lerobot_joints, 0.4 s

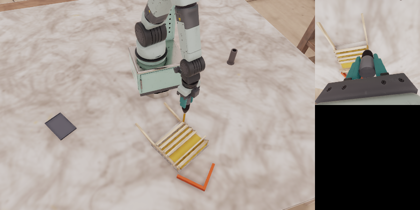R joints -14 21 0 138 0 21 -13, 304 46 193, -1 0 -100, -45 89 1, 36. Camera 901 -280 1010, -59 19 -78, 30 95 0
{"j1.pos": -13.7, "j2.pos": 21.4, "j3.pos": 0.3, "j4.pos": 138.2, "j5.pos": 0.3, "j6.pos": 21.1, "j7.pos": -13.0, "grip.pos": 38}

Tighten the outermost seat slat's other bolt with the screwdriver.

{"j1.pos": -13.8, "j2.pos": 21.2, "j3.pos": 0.2, "j4.pos": 138.1, "j5.pos": 0.2, "j6.pos": 21.4, "j7.pos": -12.9, "grip.pos": 0}
